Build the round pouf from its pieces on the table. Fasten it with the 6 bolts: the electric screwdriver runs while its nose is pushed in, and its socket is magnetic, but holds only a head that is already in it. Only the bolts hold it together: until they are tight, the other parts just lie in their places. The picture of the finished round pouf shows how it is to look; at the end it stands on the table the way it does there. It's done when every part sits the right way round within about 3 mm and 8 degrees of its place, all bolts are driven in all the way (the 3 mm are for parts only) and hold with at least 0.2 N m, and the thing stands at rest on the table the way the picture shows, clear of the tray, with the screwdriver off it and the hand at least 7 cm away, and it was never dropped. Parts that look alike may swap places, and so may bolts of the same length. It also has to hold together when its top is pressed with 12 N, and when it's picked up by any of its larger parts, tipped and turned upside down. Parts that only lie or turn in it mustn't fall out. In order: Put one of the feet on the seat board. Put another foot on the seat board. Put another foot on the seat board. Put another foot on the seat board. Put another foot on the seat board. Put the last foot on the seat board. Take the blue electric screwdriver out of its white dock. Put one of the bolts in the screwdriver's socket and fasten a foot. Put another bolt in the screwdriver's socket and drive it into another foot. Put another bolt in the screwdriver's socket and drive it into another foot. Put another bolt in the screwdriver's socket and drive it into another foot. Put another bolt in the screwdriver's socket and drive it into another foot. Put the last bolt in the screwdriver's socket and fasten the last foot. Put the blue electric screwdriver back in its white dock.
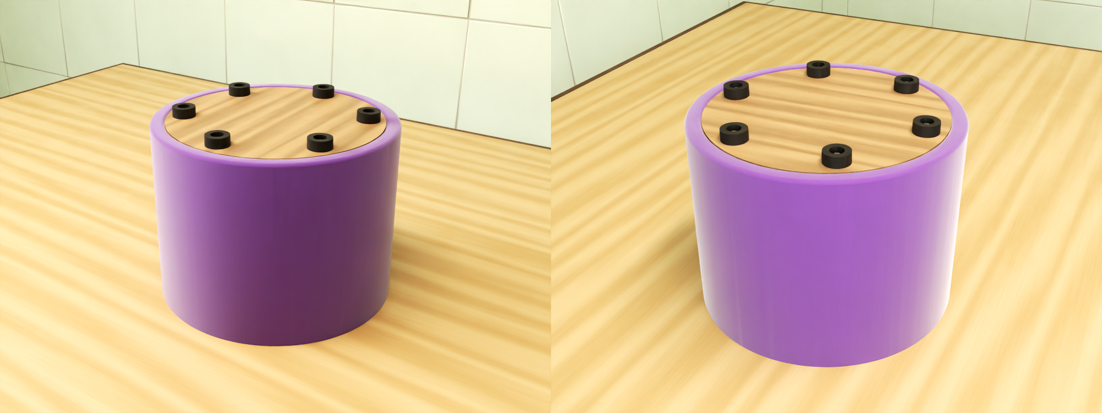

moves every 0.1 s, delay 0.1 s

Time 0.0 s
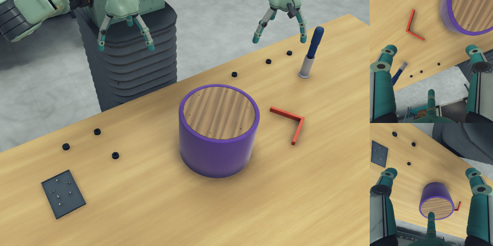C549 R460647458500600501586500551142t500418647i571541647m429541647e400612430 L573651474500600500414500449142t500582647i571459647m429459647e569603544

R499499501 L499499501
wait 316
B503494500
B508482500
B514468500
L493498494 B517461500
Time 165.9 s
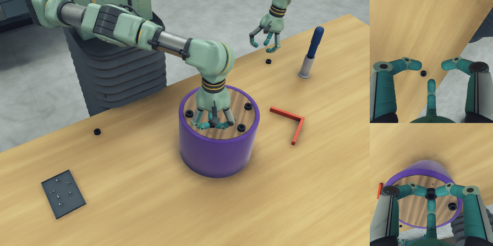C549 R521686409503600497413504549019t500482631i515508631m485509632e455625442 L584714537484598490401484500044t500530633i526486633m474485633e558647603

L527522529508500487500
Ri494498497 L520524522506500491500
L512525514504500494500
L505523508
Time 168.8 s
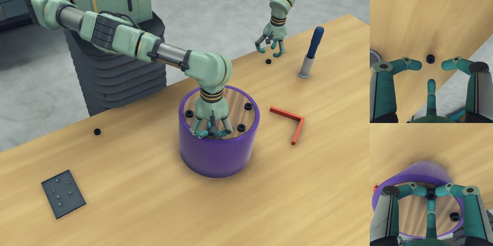C549 R521695408503600497413504549019t500482631i515509631m485509632e454630438 L595729548500600500400500499044t500530633i526486633m474485632e558647604

R498502502
hold
Rm505498497
hold
hold
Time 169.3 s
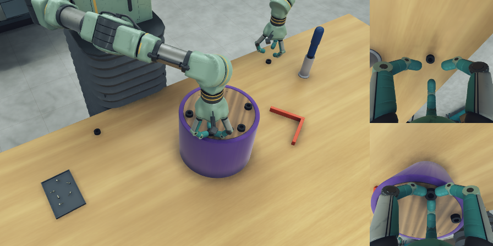C549 R521695408504600497413505549019t500481632i515508631m485508631e454630438 L595729549500600500400500499044t500530633i526486633m474485632e558647604

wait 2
Ri495498498m505498498
Rt500501499i498499499m502499499
Rt500499500i501500500m499500500
Rt500498500i501501500m499501500
Rt500497500i502502500m498502500
Rt500496500i503502500m497502500
Rt500492501i509505501m491505501
Ri510506501m490506501
Ri510506502m490506502
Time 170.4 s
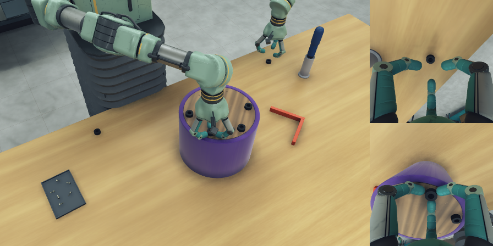C549 R521696408504600497413504549029t500475632i519510631m481511631e454630438 L595729548500600500400500499044t500530633i526486633m474485632e558647604

Ri508505502m492505502
R497500501i506504502
hold
Ri503503502
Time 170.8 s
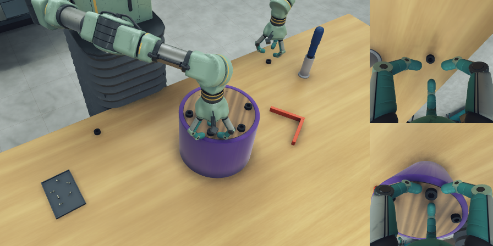C549 R521695408504600497413505549045t500471633i527515631m472516632e454630439 L595729549500600500400500499044t500530633i526486633m474485632e558647604

Ri502502503m499501502
Rm499500502
Rm500500502
Ri501502502m501499501
Ri501502502
Rm502499501
Ri500502503
Ri500501502m503499500
hold
Ri499501502m504498500
hold
Rm505498499
Ri499501501
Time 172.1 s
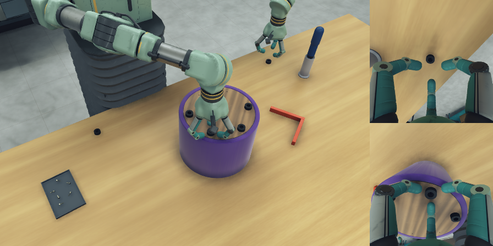C549 R521695408503600497413504549045t500471633i527515633m472515634e454630439 L595729549500600500400500499044t500530633i526486633m474485632e558647604

Ri498501501m505498498
Rm506498498
hold
Rm501500500
Rm498501500
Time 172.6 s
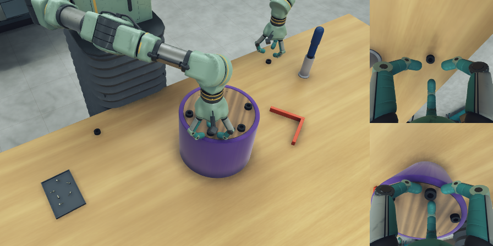C549 R521695408503600497413504549040t500471633i524515632m478513632e454630439 L595729548500600500400500499044t500530633i526486633m474485632e558647604

hold
hold
Rm499500500
Ri501500501
hold
hold
Ri501500502
Ri501500502
hold
hold
hold
Ri502500502
hold
Ri502499502
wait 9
Ri502499503
hold
hold
hold
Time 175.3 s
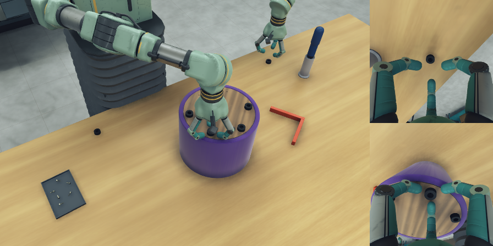C549 R521695408503600497413504549042t500471633i525515633m475514632e454630439 L595729549500600500400500499044t500530633i526486633m474485633e558647604

hold
hold
hold
hold
hold
hold
hold
hold
Ri502499502
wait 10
Ri503500501
hold
hold
hold
Ri502499502
hold
Rm499500501
Rm499501501
Ri502499503
R498500501 L499500500
R498496502 L499504500
R497491502i502499502 L500509500
R496482502 L500516499
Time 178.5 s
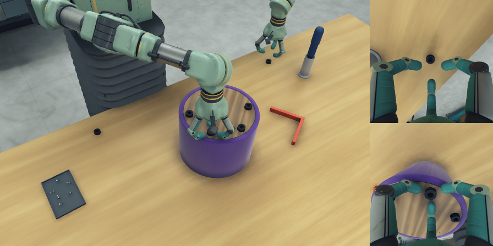C549 R521695408503600497413504549043t500471633i526514633m475515633e454630439 L595730549500600500400500499044t500530633i526486633m474485633e558647604

R492475503500499499500i499500500 L499520499
R483473505500498500500i498501499 L499521500
R471477508500496500500i498501498 L499519502
R459485512501495501500 L499515501
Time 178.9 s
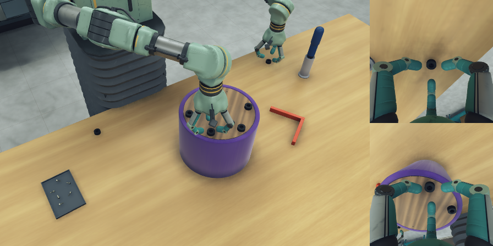C549 R519688409504600497412505548043t500471633i526514634m475515633e451624437 L595737548500600500400500499044t500530633i526486633m474485633e559648602

R450492515501493500500 L499511500
R444497516501492501500 L499507501
R441499517501492501500 L499504501
R442502519501492501500
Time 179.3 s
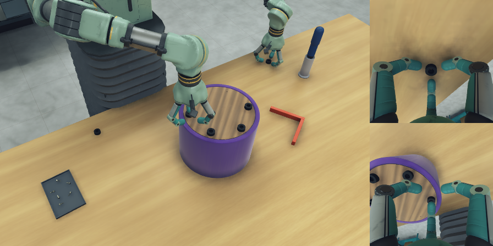C549 R504685413503600497409504541042t500471633i525515633m475515633e433612428 L595742548500600500400500499044t500530633i526486633m474485632e560649600

R444507520501492501500 L500500500
R447512518500492501500
R450518516501492501500 L499499500t500493500i495503500m505503500
R452523515501492501500 Lt500487500i489506500m510506500
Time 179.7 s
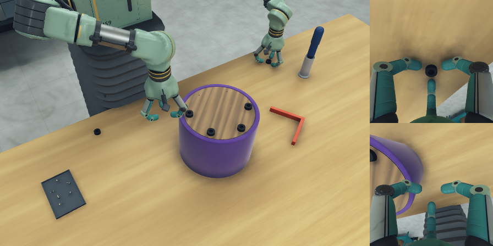C549 R484687420503600498405503532042t500471633i525515633m475515633e415607422 L595743549500600500400500499044t500530633i526486633m474485633e561649600

R452528515501492501500 Lt500488500i489506500m510506500
R452530515501492501500 Lt500490500i490505500m511506500
R453530514501492501500 Li495503500m505502500
R453531514500492501500 Lt500504499i498501498m502501498
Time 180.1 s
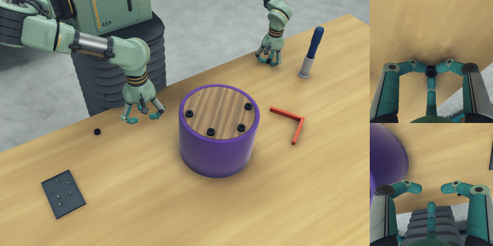C549 R470695424502600498403503524042t500471633i525515633m475515633e402609417 L595743548500600500400500499022t500518633i516491633m483490633e561649599

R452532515500492501500t500499500i501500500 Lt500502497i495503496m504502496
R452532516501492501500 Lt500499496i493504494m506504494
R452531515501492501500e467528490 Li494503496m505503496
R452531515501492501500e464535490
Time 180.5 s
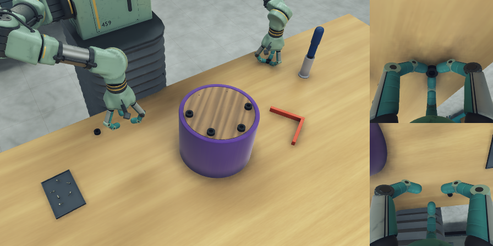C549 R451708430501600499401501513043t500470633i526515633m475515633e391614414 L595743548500600500400500499020t500519632i515492632m484492632e561649599

R453530514500492501500e462540491 Lt500498499m505501498
R457527512500493501500e464537494
R464523510500494500500e468533496 Lm505502498
R474517507500496500500
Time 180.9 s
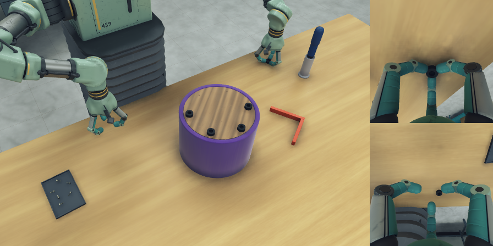C549 R437718434500600500400500504043t500470633i526515633m475515633e378626411 L595743548500600500400500499020t500519631i515492632m484492632e560650600

R484511505500497500500 Li495503497
R492506503
hold
hold
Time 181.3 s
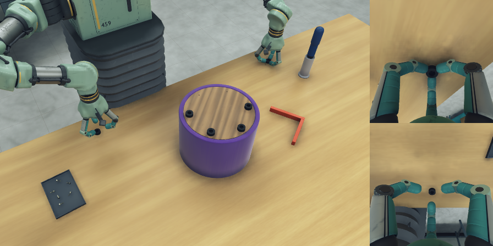C549 R428724437500600500400500499043t500470633i526515633m475515633e372632410 L595743548500600500400500499020t500519631i515493632m484492632e561649599

hold
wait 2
Lm504503497
L499497500
L499495500
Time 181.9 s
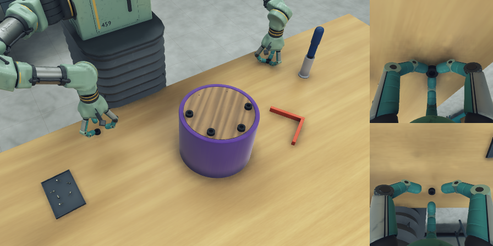C549 R428724437500600500400500499043t500470633i526515633m475515633e372633410 L595743548500600500400500499020t500519631i515493632m484492632e561649600

R499500500 L499491500e501494499
L499488501i496503497
L499485501e501486498
L499484501e501484498
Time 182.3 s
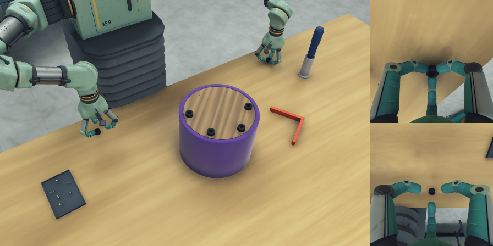C549 R428724437500600500400500499043t500470633i526515633m475515633e372632410 L595740548500600500400500499020t500519631i515493632m484493632e560648600

R499499500500500500500 L499480500e502480497
L499479500e501479497
L498476500e501477498
R498500501 L498474500e501476498
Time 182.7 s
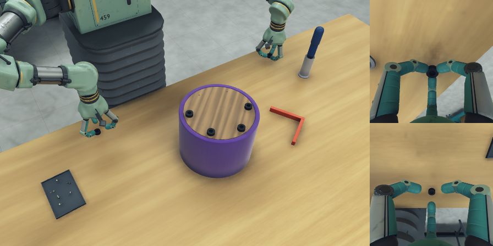C549 R428724437500600500400500499043t500470633i526515633m475515633e374630409 L595734548500600500400500499020t500520631i515494632m484493631e561641600

L498473500e501474498
L499472501e501474498
L499472501e501473498
L499471500e501473498
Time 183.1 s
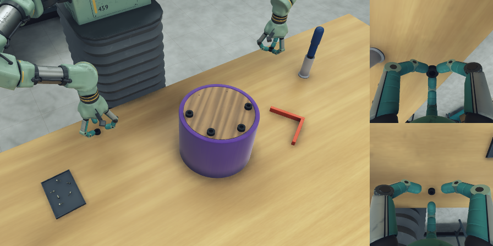C549 R428724437500600500400500499043t500470633i526515633m475515633e376628409 L595725548500600500400500499020t500520631i515494632m484493631e560632600

L499471500i496502498e501473498
L499472500e501474498
L499474500e501475498
L499475500e501477498
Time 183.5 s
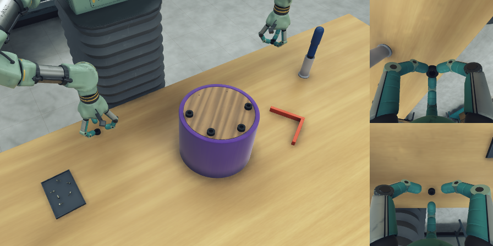C549 R428724437500600500400500499043t500470633i526515633m475515633e378625409 L595716548500600500400500499020t500520631i515493632m484493631e560623600

R499499500 L499477500e501479498
L499479500m504503498e501481498
L498482501e501484498
R499498501 L498485500
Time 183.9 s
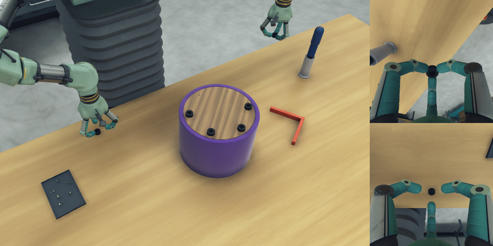C549 R428725437500600500400500499043t500470633i526515633m475515633e379623409 L595708548500600500400500499020t500520631i515493632m484493631e561615600

L498488501e501490498
L499491500i496503497
hold
R498499500
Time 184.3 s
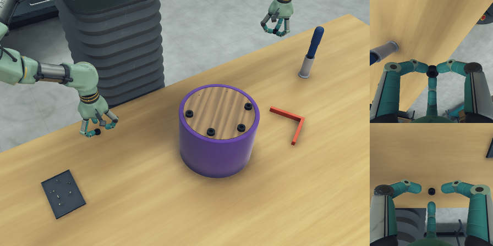C549 R428724437500600500400500499043t500470633i526515633m475515633e380622409 L595704548500600500400500499020t500520631i515493632m484493632e560611600

hold
Li496502498
hold
hold
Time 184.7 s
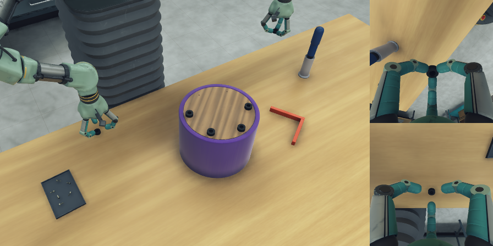C549 R428724437500600500400500499043t500470633i526515633m475515633e380622409 L595704548500600500400500499020t500520631i515494632m484493632e561611600

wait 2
L499497501
R498499503 L499494501
R496500506e496506502 L498490500i496503498m504503497
R492503512e491513504 L496484498
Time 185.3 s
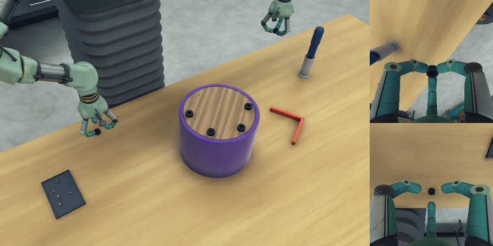C549 R428724437500600500400500499043t500470633i526515633m475515633e380622409 L596703549500600500400500499020t500520631i515494632m484493632e560611600

R489506516 L494479494
R487508520 L488477486
R486509521 L482479476
R488507518 L476483465m504502498
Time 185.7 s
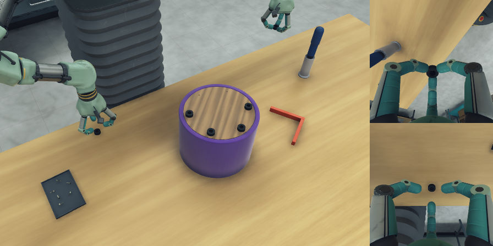C549 R425726442500600500400500499043t500470633i526515633m475515633e377627411 L594697546500600500400500499020t500520632i515494632m484494631e560609601

R491505513 L473487456
R495502507 L471490451
L469490448
L468489448
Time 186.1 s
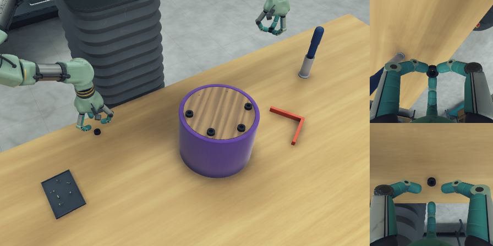C549 R422729447500600500400500499043t500470633i526515633m475515633e376631412 L585693532500600500400500499020t500520632i515494632m484494631e563610595

L467488449
L468489450e514503457
L470489451
L470490452
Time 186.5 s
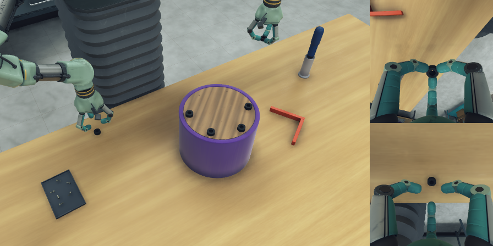C549 R422729447500600500400500499043t500470633i526515633m475515633e376631412 L576690516500600500400500499020t500520632i515494632m484494631e568612582

L469491454
L467491453e507502449
L467491452
L467491451
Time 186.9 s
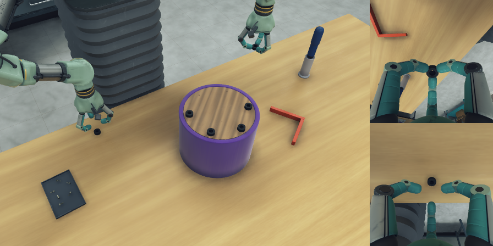C549 R422729447500600500400500499043t500470633i526515633m475515633e376630412 L564687497500600500400500499020t500520632i515494632m484494631e571613566

L468491450
L468489449
L469488449
L469489449
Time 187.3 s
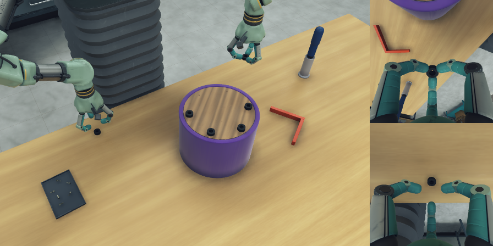C549 R422729447500600500400500499043t500470633i526515633m475515633e376630412 L553684479500600500400500499020t500520632i515494632m484494631e571614546

L469492450
L470495454
L473499459
L480505469
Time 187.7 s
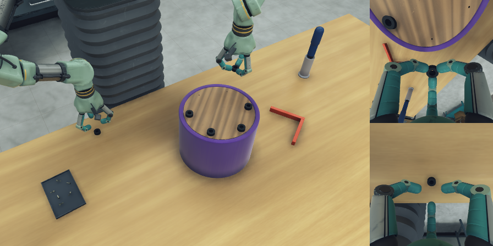C549 R422729447500600500400500499043t500470633i526515633m475515633e376630412 L542681461500600501400500499020t500520632i515494632m484494631e567614526

L486510479
L493512490
L497510498
L500506502
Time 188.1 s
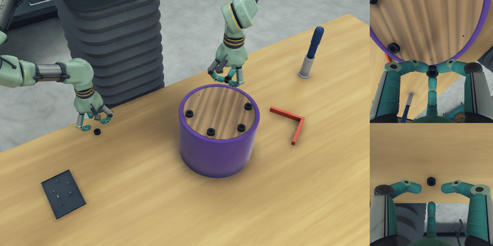C549 R422729447500600500400500499043t500470633i526515633m475515633e376630412 L536684452500600500400500499020t500520632i515494632m484494631e563616517

L500502502
hold
hold
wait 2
Li496503497m503503498
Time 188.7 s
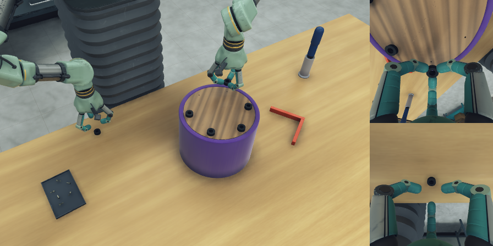C549 R422729447500600500400500499043t500470633i526515633m475515633e376630412 L536686452500600500400500499020t500520632i515494632m484494631e563617517

hold
hold
hold
Lm504502498
